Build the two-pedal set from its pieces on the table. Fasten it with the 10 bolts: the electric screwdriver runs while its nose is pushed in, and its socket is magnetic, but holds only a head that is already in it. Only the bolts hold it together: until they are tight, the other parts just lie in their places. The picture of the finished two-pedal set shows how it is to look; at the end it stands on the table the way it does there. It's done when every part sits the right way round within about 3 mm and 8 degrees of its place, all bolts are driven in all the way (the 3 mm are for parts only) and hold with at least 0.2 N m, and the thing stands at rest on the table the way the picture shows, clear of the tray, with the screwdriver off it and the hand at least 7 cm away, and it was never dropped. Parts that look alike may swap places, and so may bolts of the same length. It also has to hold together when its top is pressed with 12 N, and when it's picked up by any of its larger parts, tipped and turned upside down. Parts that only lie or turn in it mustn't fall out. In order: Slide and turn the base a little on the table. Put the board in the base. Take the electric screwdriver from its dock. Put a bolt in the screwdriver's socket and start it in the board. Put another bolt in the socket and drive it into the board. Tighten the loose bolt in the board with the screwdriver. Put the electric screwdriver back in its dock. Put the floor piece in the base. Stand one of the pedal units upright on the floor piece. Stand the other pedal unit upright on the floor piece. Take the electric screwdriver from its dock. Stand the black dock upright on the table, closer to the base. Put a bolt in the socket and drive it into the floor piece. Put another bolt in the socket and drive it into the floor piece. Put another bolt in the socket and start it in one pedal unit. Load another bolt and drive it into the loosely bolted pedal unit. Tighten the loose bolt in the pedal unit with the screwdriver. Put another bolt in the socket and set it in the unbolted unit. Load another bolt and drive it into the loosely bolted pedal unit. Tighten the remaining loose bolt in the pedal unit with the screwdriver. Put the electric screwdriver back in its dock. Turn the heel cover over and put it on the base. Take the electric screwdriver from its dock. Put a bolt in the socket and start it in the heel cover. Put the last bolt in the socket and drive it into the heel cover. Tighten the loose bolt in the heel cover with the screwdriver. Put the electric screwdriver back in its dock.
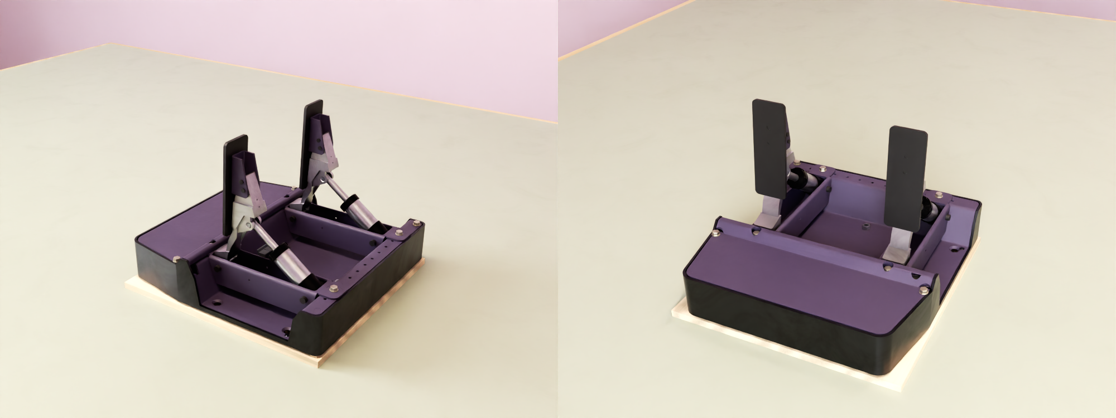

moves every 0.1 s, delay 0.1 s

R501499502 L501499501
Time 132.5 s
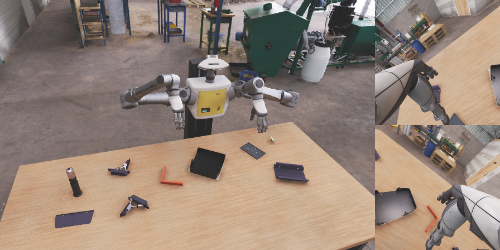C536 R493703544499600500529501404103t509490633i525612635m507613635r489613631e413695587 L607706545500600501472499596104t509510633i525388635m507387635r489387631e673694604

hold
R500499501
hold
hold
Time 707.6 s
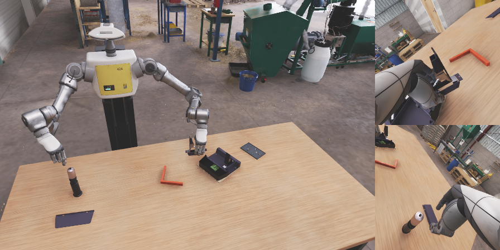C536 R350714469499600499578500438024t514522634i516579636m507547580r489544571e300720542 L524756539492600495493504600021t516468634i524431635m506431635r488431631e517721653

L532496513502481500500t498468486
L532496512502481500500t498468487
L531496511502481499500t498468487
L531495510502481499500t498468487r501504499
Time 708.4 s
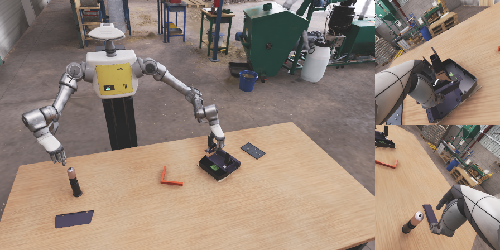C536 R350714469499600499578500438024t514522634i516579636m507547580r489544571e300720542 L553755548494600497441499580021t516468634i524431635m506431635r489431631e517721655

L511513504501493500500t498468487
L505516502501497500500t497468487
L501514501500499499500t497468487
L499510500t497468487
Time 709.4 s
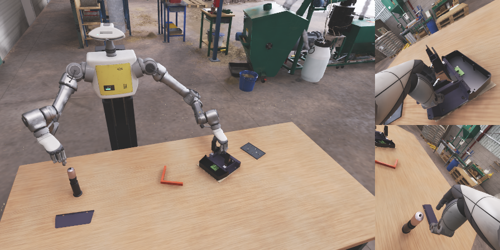C536 R350714469499600499578500438024t514522634i516579636m507547580r489544571e300720542 L557763549494600497435499576021t516468634i524431635m506431635r489431631e514725654

Lt497468487
Lt497468487
Lt497468487
Lt497468487
Lt496468486
Lt496468486
Lt496468487
Lt496468487
Lt496468487
Lt496468487
Lt496468487i499517494
Lt496468487
Lt496468487
Lt496468486
Lt496468486
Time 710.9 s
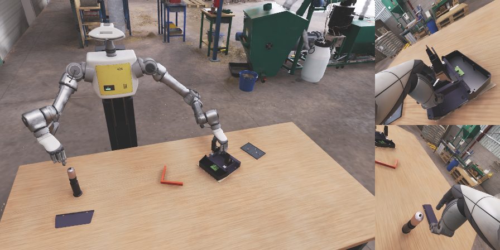C536 R350714469499600499578500438024t514522634i516579636m507547580r489544571e300720542 L557763549494600497435499576021t516468633i526431635m507431635r489431631e514725654

Lt496468486
Lt496468487
Lt496468487
Lt496468487
Lt496468487
Lt496468487
L499499502499500501500t496468487
L499500502497500503500t496468487
L498503502496500505500t496468487
L498507502494500506500t496468487
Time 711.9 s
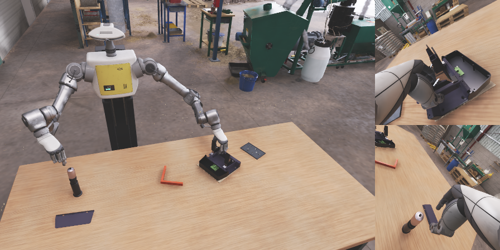C536 R350714469499600499578500438024t514522634i516579636m507547580r489544571e300720542 L557763549492599494435499576021t516468633i526431635m507431635r489431631e514725655

L498510502494500505500t496468487
L499512502497500503500t495468487
L499511501t495468487
L499508500t495468487
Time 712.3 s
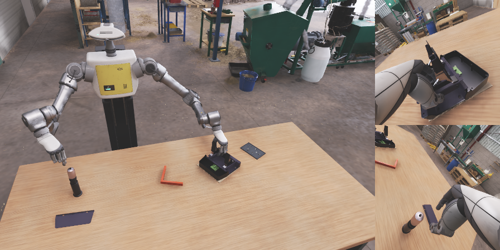C536 R350714469499600499578500438024t514522634i516579636m507547580r489544571e300720542 L556768549485598489436499576021t516468633i526431635m507431635r489431631e512727656

L499504501t495468487
Lt495468487
Lt495468487
Lt495468487
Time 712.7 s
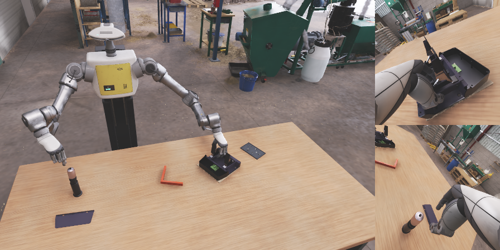C536 R350714469499600499578500438024t514522634i516579636m507547580r489544571e300720542 L556771549485598489436499576021t516468633i526431635m507431635r489431631e511728656

Lt495468487
Lt495468487
Lt495468487
Lt495468487
Lt495468487
Lt495468487
Lt495468487
Lt495468487
Lt495468487
Lt495468487
Lt495468487
Lt495468487
Lt495468487
Lt495468487
Lt495468487
Lt495468487r499505498
Lt495468487
Lt495468487
Lt495468487r500504499
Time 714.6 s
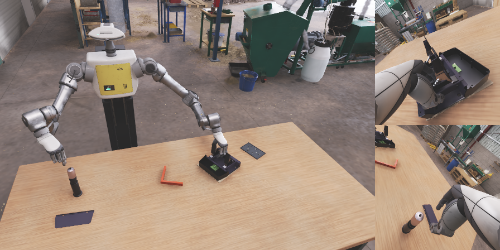C536 R350714469499600499578500438024t514522634i516579636m507547580r489544571e300720542 L556771549485598489435499576021t516468634i526431635m507431635r488431631e511728656

Lt495468487
Lt495468487
L499498500500499500500t495468487
Lt495468487
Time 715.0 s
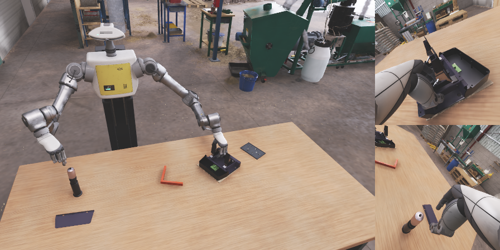C536 R350714469499600499578500438024t514522634i516579636m507547580r489544571e300720542 L556771549485598489435499576021t516468633i526431635m507431635r488431631e511728656

L498499500500499500500t495468487
Lt494468487
Lt494468487
Lt494468487
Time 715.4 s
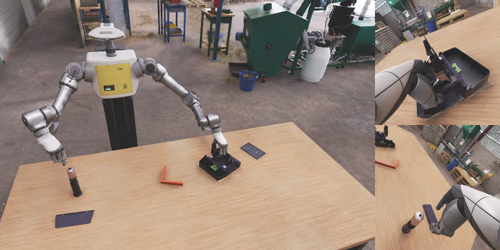C536 R350714469499600499578500438024t514522634i516579636m507547580r489544571e300720542 L556771549485598489434499575021t516468634i526431635m507431635r488431631e511729655

Lt494468487
Lt494468487
Lt494468487
Lt494468487
Lt494468487
Lt494468487
L500499501t494468487
L500500501t494468487
L499501501t497477492i498512496m500508497r500503499
Lt498493498i499504499m500502499r500501500
Lt500501500i500499500m500499500r500499500
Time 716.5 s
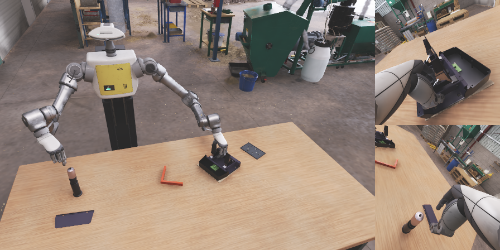C536 R350714469499600499578500438024t514522634i516579636m507547580r489544571e300720542 L556772549485598489434498576021t516468634i525431635m507431635r488431631e511729655

L499498501
Li500499500m500499500r500499500
Lt500500499i500499500m500499500r500499500
Lt500502500i500497500m500497500r500496500
Lt499507500i500493500m500493500r500492500
